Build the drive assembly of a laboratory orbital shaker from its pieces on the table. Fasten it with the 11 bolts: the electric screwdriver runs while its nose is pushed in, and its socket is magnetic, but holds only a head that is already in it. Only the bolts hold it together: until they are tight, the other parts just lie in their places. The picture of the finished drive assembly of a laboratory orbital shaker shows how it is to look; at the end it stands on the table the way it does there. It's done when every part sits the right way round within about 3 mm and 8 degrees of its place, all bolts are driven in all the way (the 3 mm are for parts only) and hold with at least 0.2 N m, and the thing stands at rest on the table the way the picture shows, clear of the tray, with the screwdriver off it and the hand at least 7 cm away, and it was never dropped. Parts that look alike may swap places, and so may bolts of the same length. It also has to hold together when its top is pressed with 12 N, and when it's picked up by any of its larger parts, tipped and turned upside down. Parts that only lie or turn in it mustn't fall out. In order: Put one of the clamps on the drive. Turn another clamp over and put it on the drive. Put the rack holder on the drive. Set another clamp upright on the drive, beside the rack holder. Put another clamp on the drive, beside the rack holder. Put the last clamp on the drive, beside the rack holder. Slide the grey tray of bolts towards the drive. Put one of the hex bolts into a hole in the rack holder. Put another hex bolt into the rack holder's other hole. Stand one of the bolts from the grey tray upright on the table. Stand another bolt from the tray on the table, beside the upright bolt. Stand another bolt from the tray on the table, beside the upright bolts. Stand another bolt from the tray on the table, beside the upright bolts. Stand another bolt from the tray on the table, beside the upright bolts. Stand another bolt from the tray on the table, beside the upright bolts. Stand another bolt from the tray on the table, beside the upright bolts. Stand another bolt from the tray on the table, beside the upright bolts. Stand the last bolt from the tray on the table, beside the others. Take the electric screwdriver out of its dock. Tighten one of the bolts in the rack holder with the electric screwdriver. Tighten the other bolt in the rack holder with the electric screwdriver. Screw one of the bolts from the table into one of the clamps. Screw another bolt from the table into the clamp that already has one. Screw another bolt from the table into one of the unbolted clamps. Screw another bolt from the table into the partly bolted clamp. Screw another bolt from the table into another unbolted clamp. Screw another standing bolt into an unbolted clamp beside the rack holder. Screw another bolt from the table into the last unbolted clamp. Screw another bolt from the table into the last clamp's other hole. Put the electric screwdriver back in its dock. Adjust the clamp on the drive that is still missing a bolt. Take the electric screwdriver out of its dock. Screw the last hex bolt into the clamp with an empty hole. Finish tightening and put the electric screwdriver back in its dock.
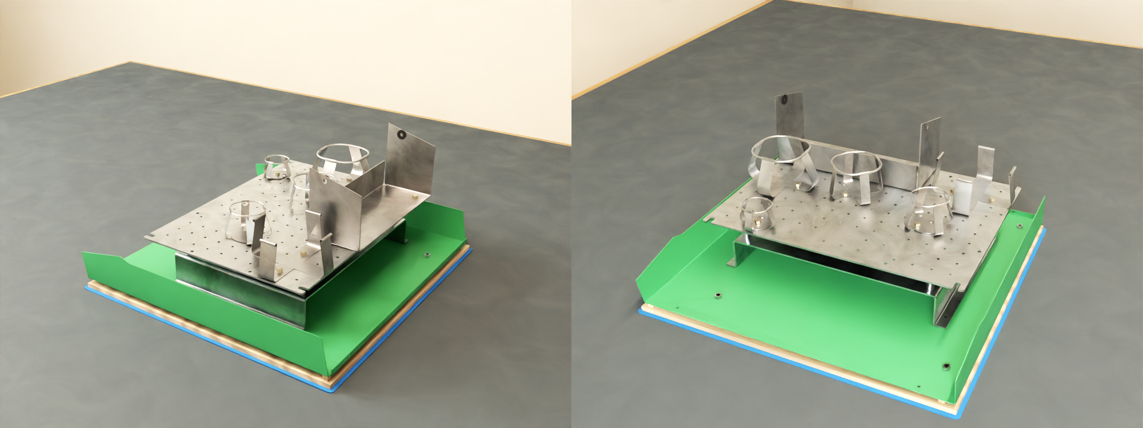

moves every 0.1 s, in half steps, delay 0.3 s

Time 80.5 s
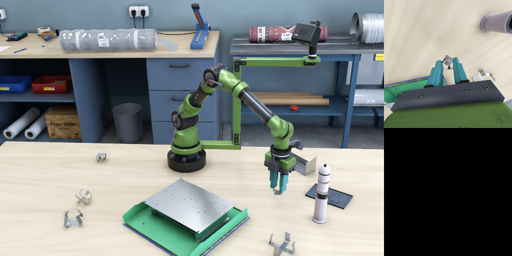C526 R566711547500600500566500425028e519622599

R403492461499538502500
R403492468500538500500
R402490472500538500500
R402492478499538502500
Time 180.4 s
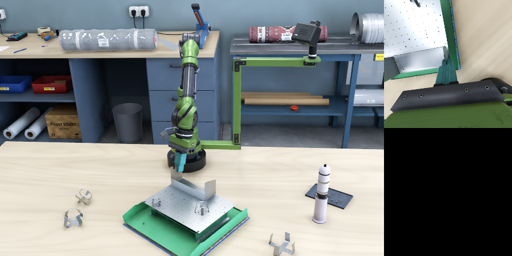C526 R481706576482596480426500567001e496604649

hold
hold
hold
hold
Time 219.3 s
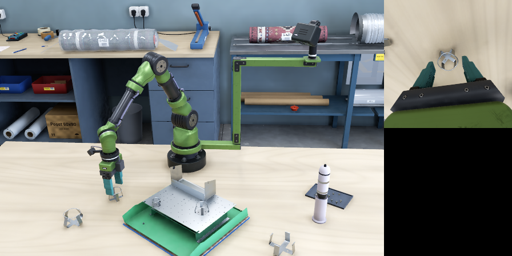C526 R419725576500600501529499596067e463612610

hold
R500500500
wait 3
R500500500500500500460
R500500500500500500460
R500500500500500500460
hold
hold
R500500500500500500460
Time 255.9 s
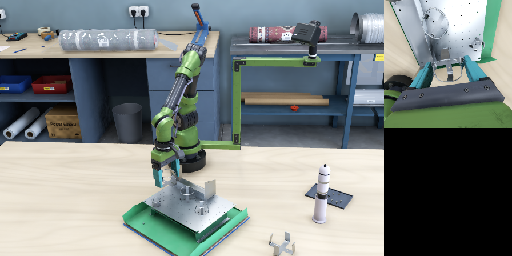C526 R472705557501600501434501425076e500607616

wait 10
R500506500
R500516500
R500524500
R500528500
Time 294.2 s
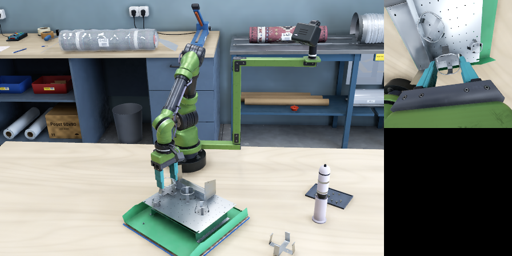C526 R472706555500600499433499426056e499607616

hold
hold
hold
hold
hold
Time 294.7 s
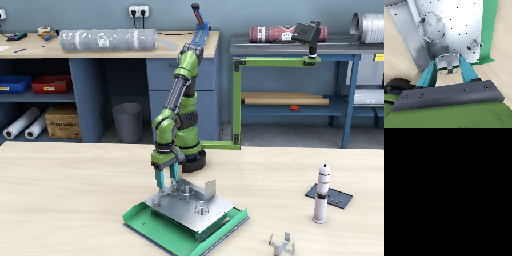C526 R472706555500600499433499426056e497607616

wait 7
R503504505
R506508508
R505506505
hold
hold
hold
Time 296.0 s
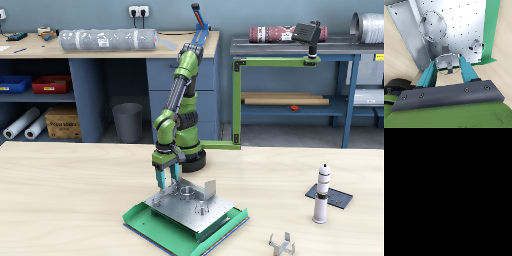C526 R472707556500600499433499426056e497607616

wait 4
R500502500
R500504500
R500506500
R500506500
hold
hold
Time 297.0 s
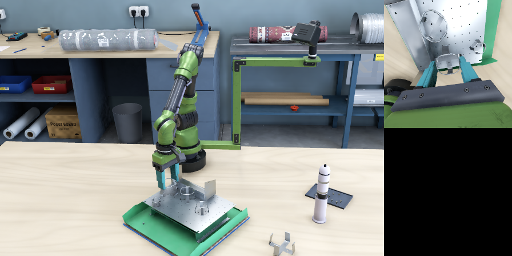C526 R472707556500600499433499426056e497607616

hold
hold
Re491498502
hold
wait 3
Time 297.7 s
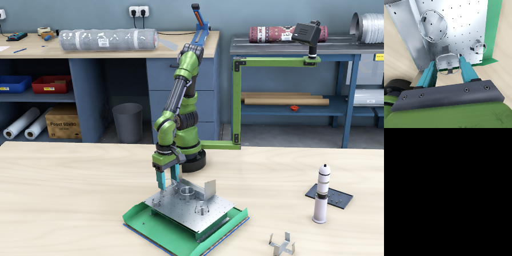C526 R472708556500600499433499426056e497607616

hold
hold
hold
hold
hold
R500504500500500500514
R500504500500500500506
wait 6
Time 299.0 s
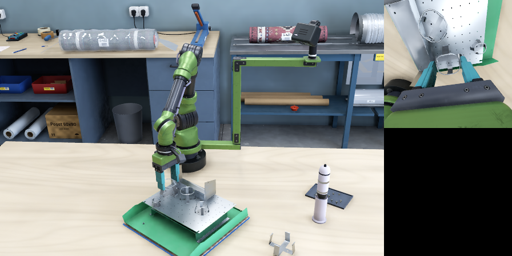C526 R472708556500600500433499426067e497607616

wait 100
R500498500
R499488502
R499472502
R503456497
R506446491500500500504
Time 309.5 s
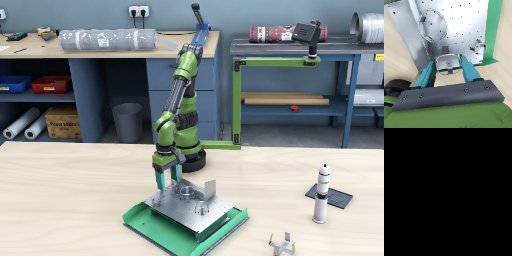C526 R472708556500600499433499426062e497607616

R515454481498500499500
R527468470497500497511
R549482463495498495500
R568492462496496493507
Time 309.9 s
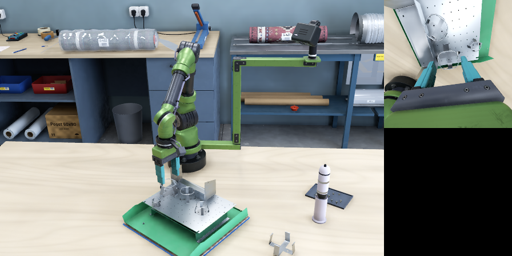C526 R473700555500600499433499426062e494605621

R583500462494496492500
R590504458494496492505
R593504455494496492500
R592502450494496492504
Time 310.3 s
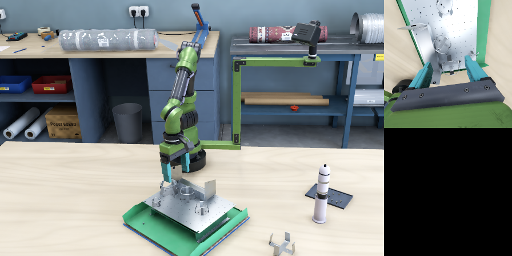C526 R483695548503600496434499425080e496606619

R591500448493498494500
R589500447493498494503
R587500445495498495500
R586500442496498493500
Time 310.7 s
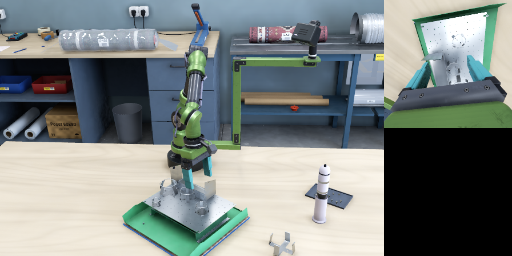C526 R502695538509599492436499423089e503609614

R586498442495498495500
R584498442495498495500
R586498442497498495500
R584500442497498495500
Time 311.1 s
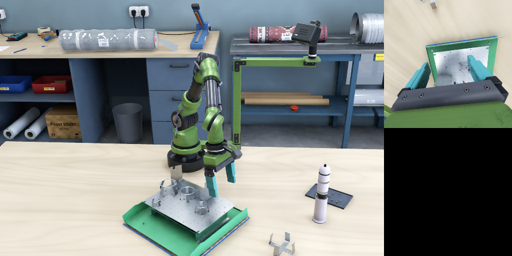C526 R521695526513599489437499422092e511614606

R583506444495498495500
R582514443
R576530448495498497500
R570550457495498497500
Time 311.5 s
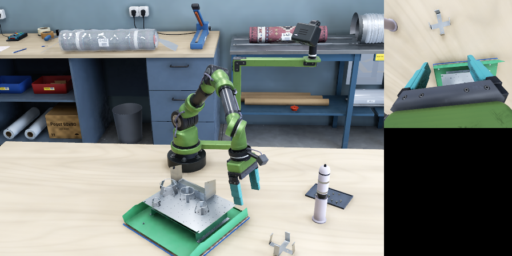C526 R540695514516598488439500421092e519624596

R558566468497500495500
R545574479
R528564487
R516546494
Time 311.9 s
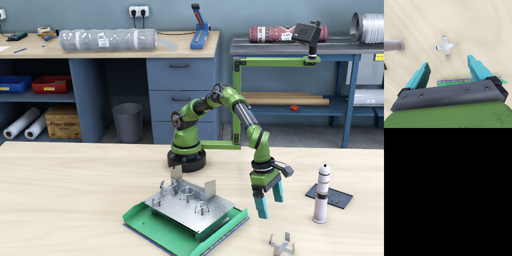C526 R557702503518597485440499420092e525638586

R507524496498500499500
hold
R498500499
hold
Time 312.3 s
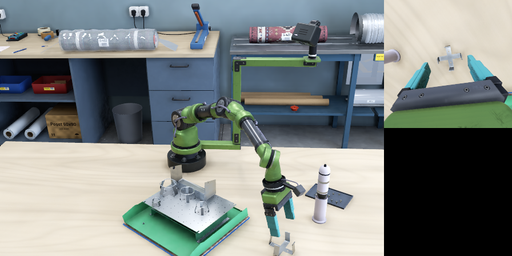C526 R564715500520597485439500420092e528648582

hold
hold
hold
hold
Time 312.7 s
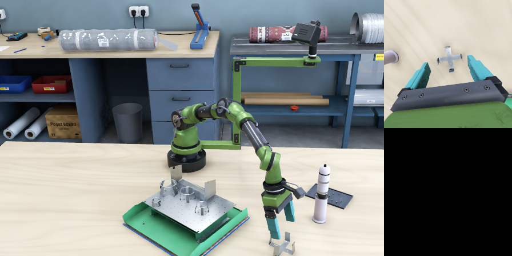C526 R564716500520597484439500420092e528648582

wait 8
R501506498
R501518496498500499500
R503528495
R503534495
R503534495501498498500
R503530497
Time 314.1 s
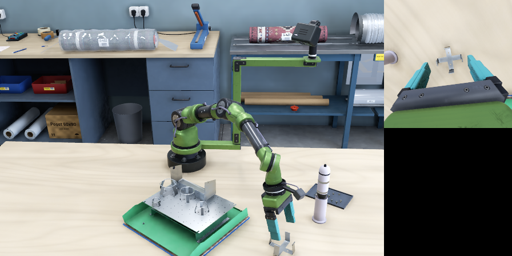C526 R564717500520597484439499420092e528649582

R502522499
hold
hold
hold
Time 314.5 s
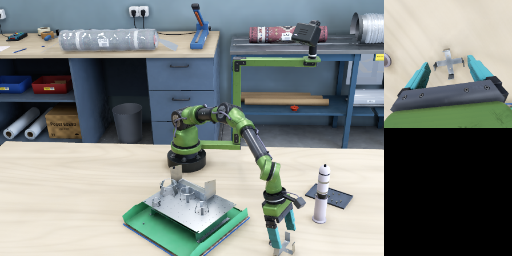C526 R565724499521596484440500420092e528652580

R500500500
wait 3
R500500500500500500460
R500500500500500500460
R502500501500500500460
R502500501500500500460
R500500500500500500490
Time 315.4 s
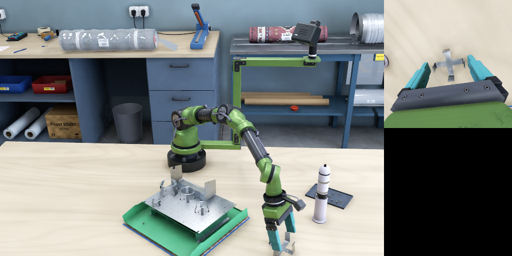C526 R565726499521596484440500420092e529653580

R500500500500500500490
R500500500500500500490
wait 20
R500498500
R500484500
R498470499
R490458508
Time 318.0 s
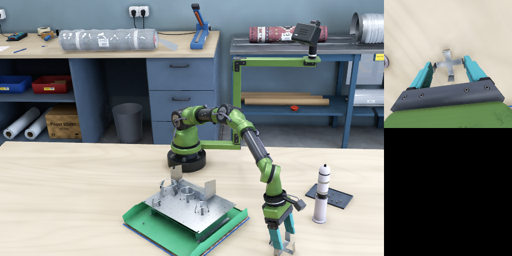C526 R565726499521596484440500420077e529653580

R477454517500502500500
R459454530
R442456540500502500500
R431456548502504501500
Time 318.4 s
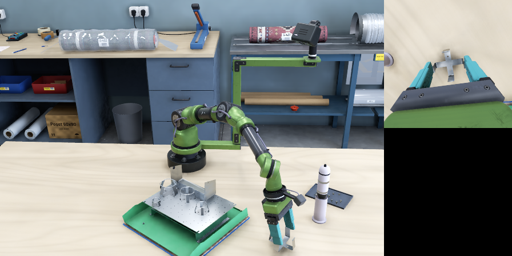C526 R564720499521596484440500420077e528650581

R428456551501504502500
R427454555501504502500
R427454557502504501500
R427454557502504501500
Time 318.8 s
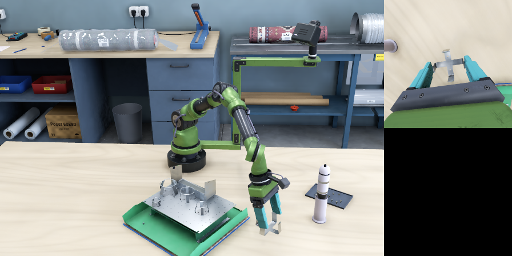C526 R553710507521596483438500421077e524634590

R427454555
R428454553501504502500
R432456554
R440466546502504501500
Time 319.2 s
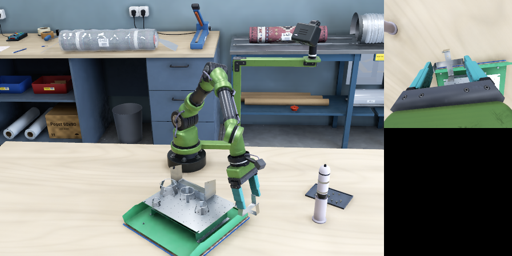C526 R537701519521596483436500423077e516619602

R449482536
R467512524
R482538514500502500500
R492550506
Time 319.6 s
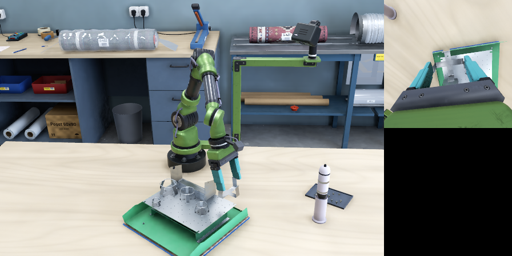C526 R523692530520596482434500425077e506610613

R496550501
R498544499
R499534502
R499520502
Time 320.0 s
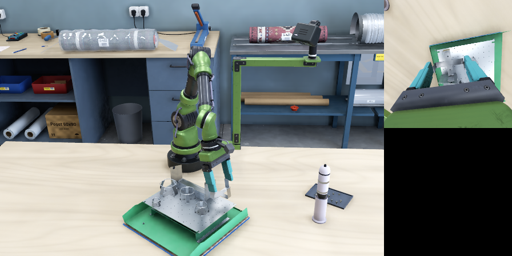C526 R518698534520596482433500426077e504609614

hold
hold
hold
hold
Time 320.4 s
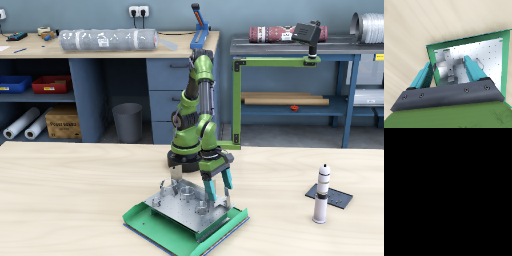C526 R518705534519596482433500426077e506610611

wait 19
R501502498
R501506496
R503508495
R503506497
hold
hold
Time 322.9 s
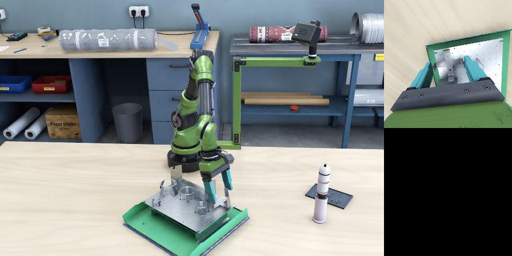C526 R518706534519596482433500426077e506611611

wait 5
R500502500
R500504500
R500506500
R500506500
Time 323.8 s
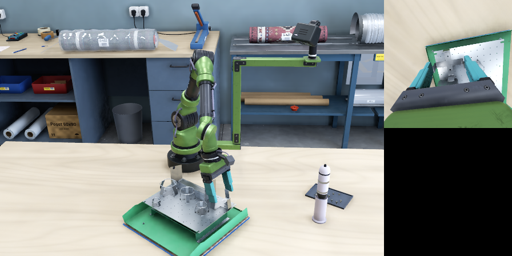C526 R518707533520596482433500426077e507611610

hold
hold
hold
hold
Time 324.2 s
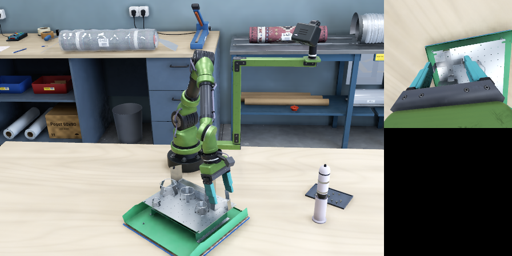C526 R518708533520596482433500426077e507611610

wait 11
R500500500500500500514
R500500500500500500506
hold
hold
hold
hold
hold
hold
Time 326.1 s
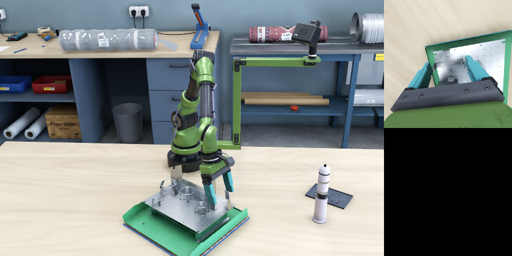C526 R518708533520596482433500426083e507611610

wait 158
R498492501
R496476501
R497462503500498500500
R500454506500492500497
R510464509499480502507
R523488514501464502490
R534506520503448503500
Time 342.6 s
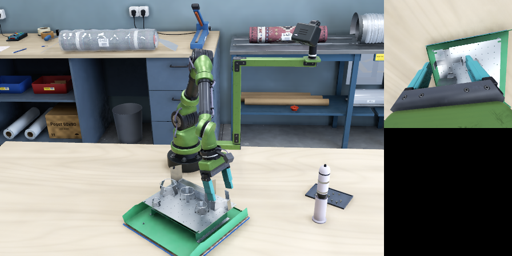C526 R518703534520596482433500425083e505610612

R540514521501436502500
R545514525501430502500
R547514527501428504496
R547514525501428504500
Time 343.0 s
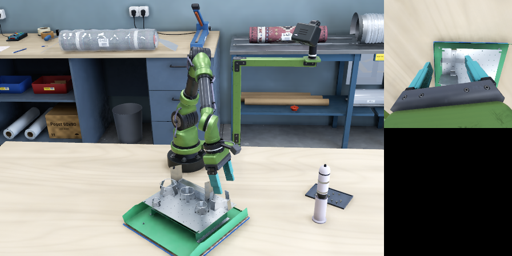C526 R522699537522597488454500411079e504609613

R545514525501428504496
R544514522499428504500
R542514522499428502496
R541514524499428502500
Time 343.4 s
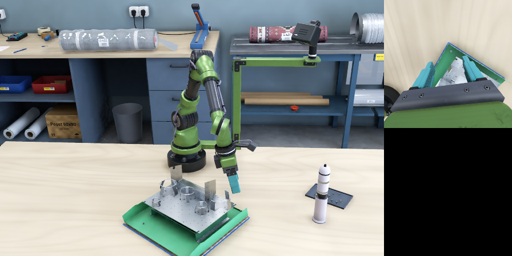C526 R532702542522598501506500400069e506611610

R539516523497428503496
R542516522497428503500
R544514522498428501496
R544514522496428501500
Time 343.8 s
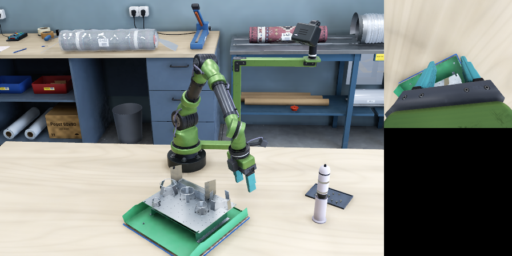C526 R541705547516598511556500417061e509614606

R542516522496428501496
R542516520496428501500
R544514520496430501497
R544512522496430499500
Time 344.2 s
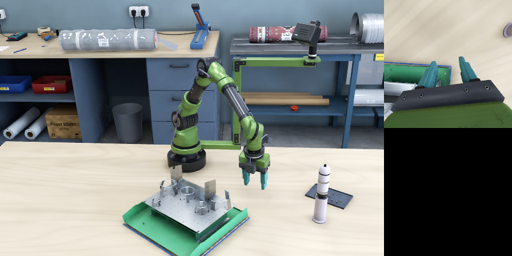C526 R550709552507599514591500458053e513616604

R544514522496428499496e524512502
R542514520496428499500
R545516518496428499496
R543516518497428497500
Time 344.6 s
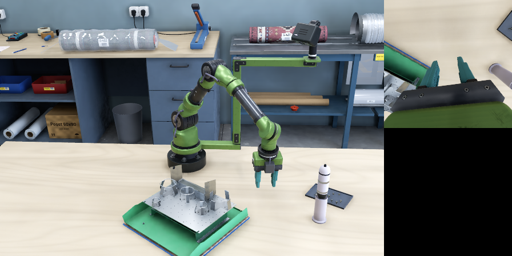C526 R559712556499599513599500510046e517619603

R544518520497428497496
R545516518497428497500
R545516518497430497496
R545514518499430496500
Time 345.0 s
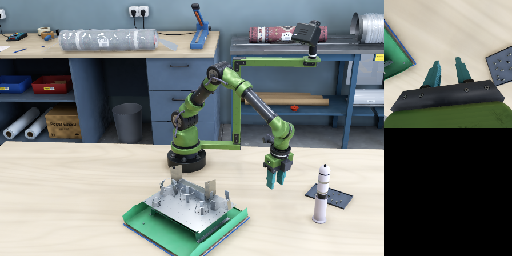C526 R569715560494599508580500560038e522622603

R547514519499428496497
R547514519499428496500
R547514519499428496496
R545514518499428496500
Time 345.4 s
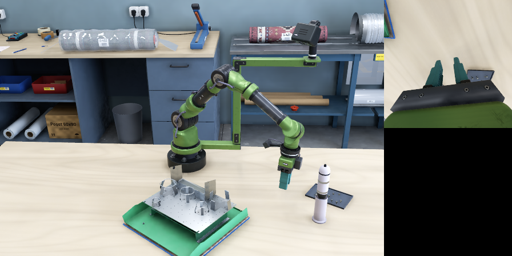C526 R579718564493600503538500592030e526625602

R545514518501428496496
R544514520501428496500
R544514520501428496497
R545514518502432494500
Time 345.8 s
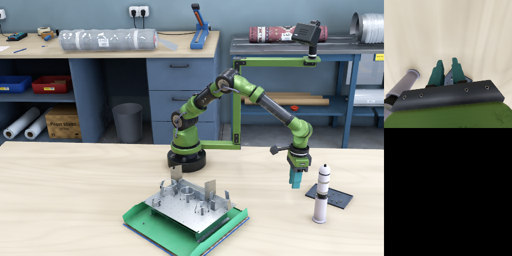C526 R589722568496600499485500599023e529628600

R541518517503440497500
R530524512502456499500
R516530509501476498500
R506526502
